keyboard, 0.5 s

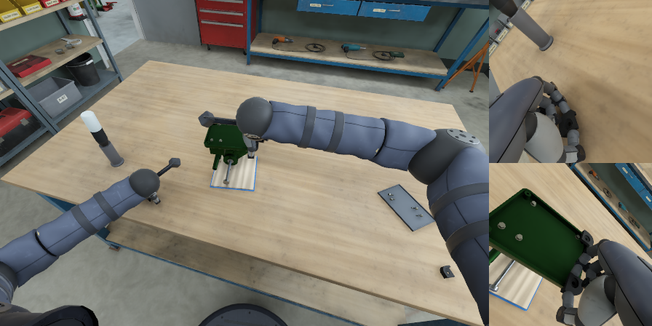R 22 443 424, 2 100 1, 12 -1 99, 12, tips 17 27 106, 17 65 107, 7 44 66, -10 42 58, -21 41 53. L -317 636 385, 0 100 0, 76 0 -65, 14, tips 17 -26 106, 17 -65 108, 6 -44 73, -10 -40 65, -21 -39 59. Base. Head 7 50. Camera 636, 0 77 64, 100 0 0

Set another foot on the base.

R> x4 L> r10 x14 thumb 1 -2 0 index 0 1 0 middle 0 0 -4 ring 0 0 -3 little 1 -1 -2
